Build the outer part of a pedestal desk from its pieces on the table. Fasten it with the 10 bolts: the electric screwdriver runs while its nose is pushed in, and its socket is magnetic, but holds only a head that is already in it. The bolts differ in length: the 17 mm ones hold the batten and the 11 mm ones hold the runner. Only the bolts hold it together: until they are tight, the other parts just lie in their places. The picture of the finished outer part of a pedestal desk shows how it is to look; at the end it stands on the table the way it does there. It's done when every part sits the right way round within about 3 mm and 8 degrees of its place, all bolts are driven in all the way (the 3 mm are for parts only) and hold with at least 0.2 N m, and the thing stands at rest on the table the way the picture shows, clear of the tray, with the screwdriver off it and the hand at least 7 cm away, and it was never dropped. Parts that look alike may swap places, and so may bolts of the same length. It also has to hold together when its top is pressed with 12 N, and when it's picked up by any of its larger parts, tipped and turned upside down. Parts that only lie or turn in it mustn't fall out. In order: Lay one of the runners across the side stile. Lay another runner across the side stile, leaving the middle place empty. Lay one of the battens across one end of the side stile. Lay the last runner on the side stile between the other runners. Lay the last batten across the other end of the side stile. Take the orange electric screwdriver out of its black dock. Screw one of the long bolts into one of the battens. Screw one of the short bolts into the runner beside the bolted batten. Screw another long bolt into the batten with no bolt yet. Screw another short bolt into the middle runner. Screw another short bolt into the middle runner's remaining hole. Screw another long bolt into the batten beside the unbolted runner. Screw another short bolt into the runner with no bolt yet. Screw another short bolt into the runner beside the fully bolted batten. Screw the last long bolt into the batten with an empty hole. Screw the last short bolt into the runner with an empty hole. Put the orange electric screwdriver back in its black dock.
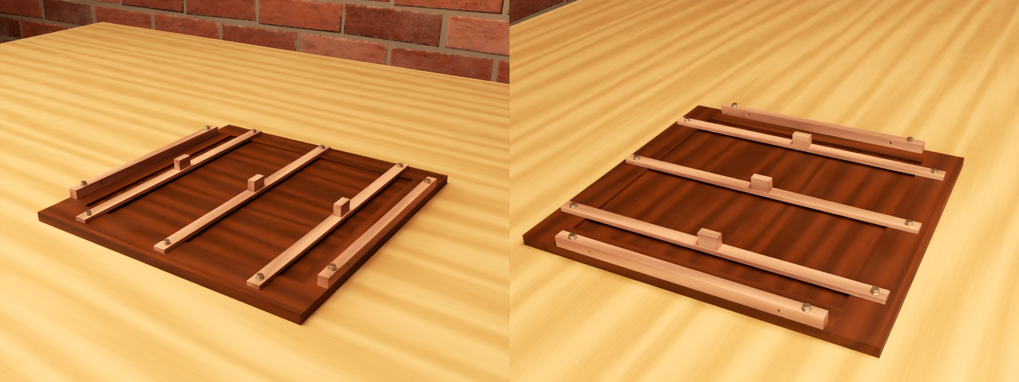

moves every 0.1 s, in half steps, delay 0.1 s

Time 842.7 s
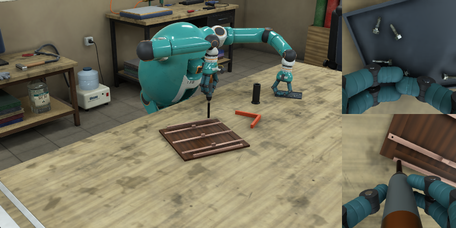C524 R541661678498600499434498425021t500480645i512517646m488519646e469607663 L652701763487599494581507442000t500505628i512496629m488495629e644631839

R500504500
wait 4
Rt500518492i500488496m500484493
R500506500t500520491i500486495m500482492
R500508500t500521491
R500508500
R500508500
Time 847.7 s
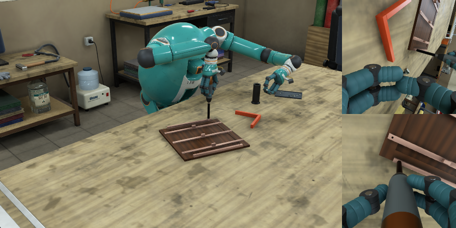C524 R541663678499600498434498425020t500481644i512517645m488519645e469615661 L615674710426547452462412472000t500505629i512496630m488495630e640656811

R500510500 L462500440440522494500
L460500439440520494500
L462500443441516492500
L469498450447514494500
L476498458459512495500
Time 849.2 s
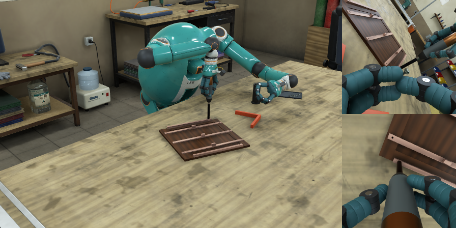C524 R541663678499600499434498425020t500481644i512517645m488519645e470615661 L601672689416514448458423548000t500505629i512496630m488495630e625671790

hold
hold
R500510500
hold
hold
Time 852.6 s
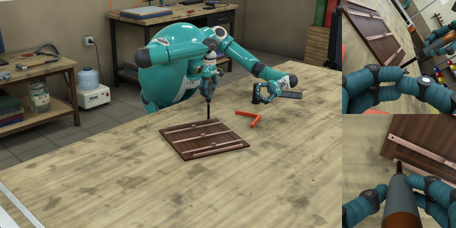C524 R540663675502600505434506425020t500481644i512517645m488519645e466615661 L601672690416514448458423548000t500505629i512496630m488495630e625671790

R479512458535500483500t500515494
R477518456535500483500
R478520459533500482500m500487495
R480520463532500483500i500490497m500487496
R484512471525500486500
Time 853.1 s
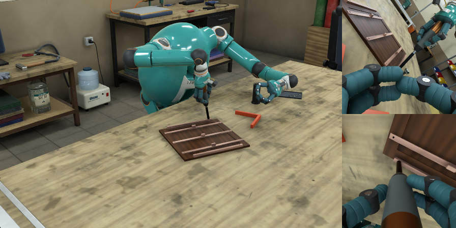C524 R534665665518592535438538432021t500480644i512517645m488519645e453616665 L601672689416514448458423548000t500505629i512496630m488495630e625671790

R490498480517500490500
R499472494
R514446505500502500500
R539434518493508503500t500514495i500489496m500486495
R559434528489512502500
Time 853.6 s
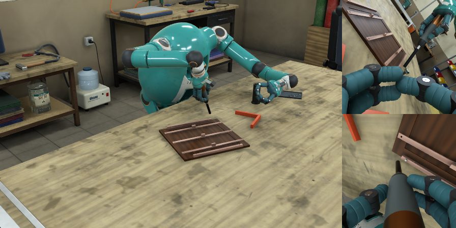C524 R535658663524587543439548437021t500481644i512518646m488519646e451616665 L601672689416514448458423548000t500505629i512496630m488495630e625671790

R564436534489514502500e545484488
R563438536489514502500
R565440537487514501500
R567446537487514501500
R571446534488514499500
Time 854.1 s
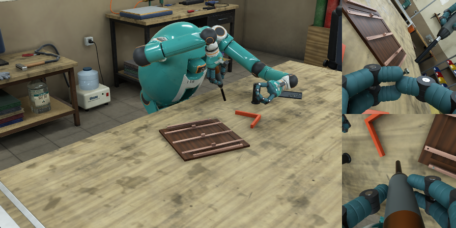C524 R553642672527592529431539440021t500481645i512518646m488519646e465613662 L600672689416514448458423548000t500505629i512496630m488495630e625671790

R578448532490514500500
R583452533490516500500
R582458537488514499500e585466512
R578464539488514499500
R569474538488514499500
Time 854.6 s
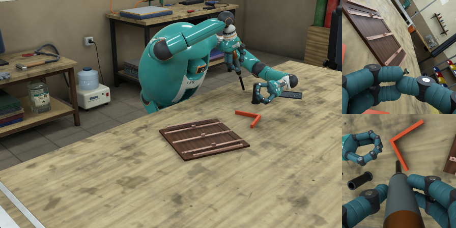C524 R575629681530594516423533446021t500481645i512518646m488519646e488606662 L601673689416514448458423548000t500505629i512496630m488495630e625671790

R559490531491510499500
R548506520494506498500
R527516507498504499500
R509516501
R500510500
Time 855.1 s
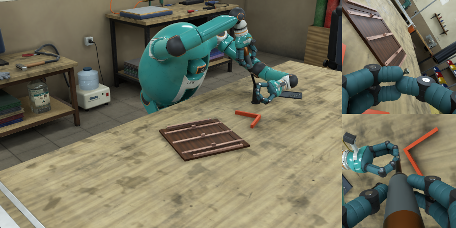C524 R587629686531595508419531450021t500480645i512518646m488519646e502603666 L601672689416514448458423548000t500505629i512496630m488495630e625671790

hold
hold
hold
hold
hold
hold
hold
hold
hold
hold
hold
hold
hold
hold
hold
hold
hold
hold
hold
hold
hold
hold
hold
Rm500485494
hold
hold
hold
hold
hold
hold
hold
hold
hold
hold
hold
hold
hold
hold
hold
hold
hold
hold
hold
hold
hold
hold
hold
Rt500513495
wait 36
Rt500513496
hold
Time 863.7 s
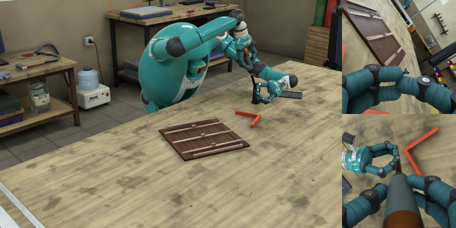C524 R587630686531595508419531450021t500480645i512517646m488519646e502604666 L601672689416514448458423548000t500505629i512496630m488495630e625671790

hold
Rt500514495
hold
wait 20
R502498501499504502500
R504498501502508504500
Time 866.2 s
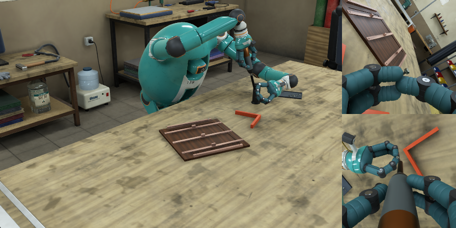C524 R587630686531595508419531450021t500480645i512517645m488518645e502604666 L601672689416514448458423548000t500505629i512496630m488495630e625671790

R512498501504516508500
R517498500505524514500t500515494
R526498502507534517500m500486495
R532500501510542520500
R532502501509540519500
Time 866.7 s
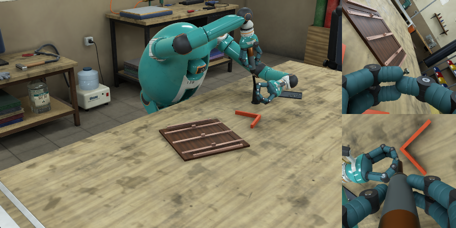C524 R592631686521597507407523472021t500480645i512517645m488518645e509601669 L601672689416514448458423548000t500505629i512496630m488495630e625671790

R524502500507534517500
R517500500505524514500
R510500500503516507500
R503498500500508503500
hold
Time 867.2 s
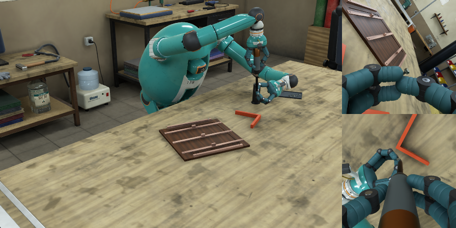C524 R597631686511599509401512497021t500480645i512517645m488518645e520600675 L601672689416514448458423548000t500505629i512496630m488495630e625671790

R500498500
hold
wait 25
L496496502
Rm500487495 L491492506
L490490507
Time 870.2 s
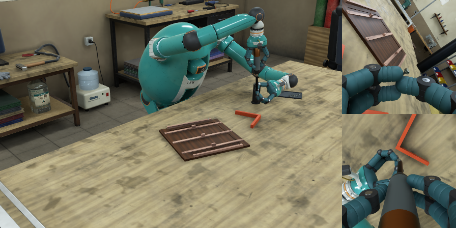C524 R597631686511599509401511497021t500480645i512517645m488518645e521599675 L600672690416514448458423548000t500505629i512496630m488495630e625671790

L495490504
L499492502
L500494500
L499496502
hold
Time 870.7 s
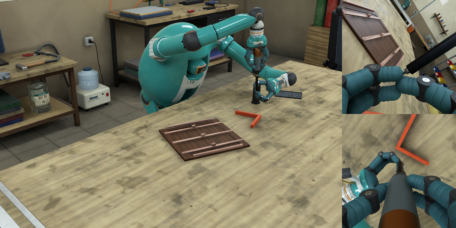C524 R597631686511599509401511497021t500480645i512517645m488518645e521599675 L599670690416514448458423548000t500505629i512496630m488495630e626672791

L502498501
L503498502
L500498503
L496500502
L496500499
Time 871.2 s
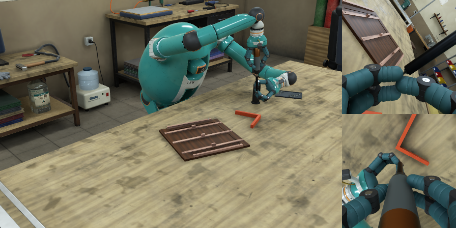C524 R597631686511599509401511497021t500480645i512517645m488518645e521599675 L599669691416514448458423548000t500505629i512496630m488495630e626671792

L496500495
L499500494
L504498498
L504498501
L503498502
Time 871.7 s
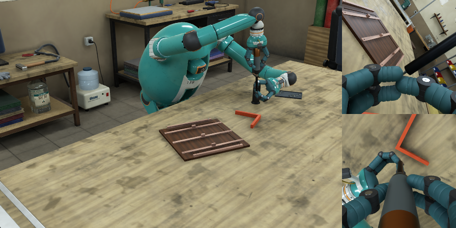C524 R597631686511599509401511497021t500480645i512517645m488518645e521599675 L599669690416514448458423548000t500505629i512496630m488495630e626671791

L500498503
hold
hold
L498500499
hold
L498502499
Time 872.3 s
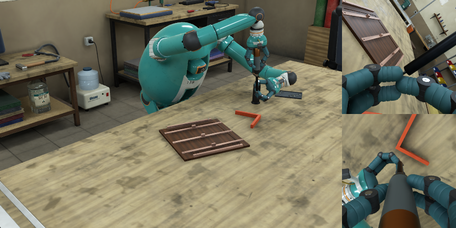C524 R597631686511599509401511497021t500480645i512517645m488518645e521599675 L599669691416514448458423548000t500505629i512496630m488495630e626671791

L500506500
L499512502
L499514502
L499514502
L501510498
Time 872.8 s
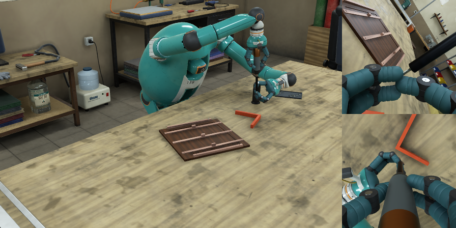C524 R597631686511599509401511497021t500480645i512517645m488518645e521599675 L599671691416514448458423548000t500505629i512496630m488495630e625672791

L502506494
hold
hold
L500500500
hold
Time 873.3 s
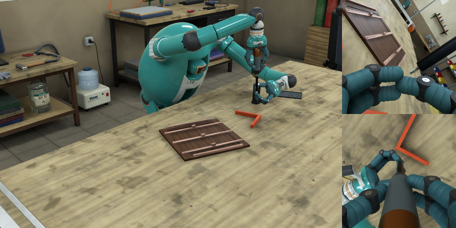C524 R597631686511599509401511497021t500480645i512517645m488518645e521599675 L599673690416514448458423548000t500505629i512496630m488495630e625672791

hold
Ri500490497
hold
hold
hold
Ri500490496
